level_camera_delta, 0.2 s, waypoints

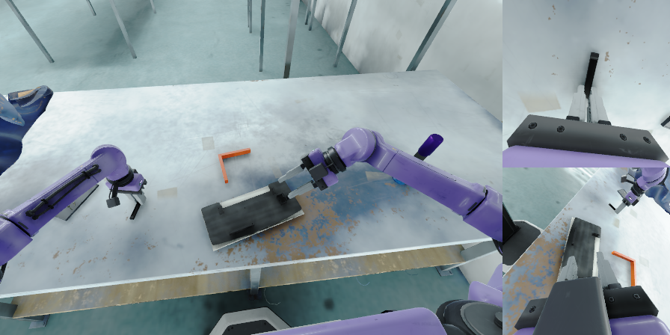R 101 509 337, -78 61 -15, -53 -50 68, 39. L -383 663 385, 0 100 0, -100 0 9, 10. Base. Camera 675, 0 78 62, 100 0 0

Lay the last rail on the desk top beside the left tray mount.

R499500500501499500500 L501486500500500500490 B500500500
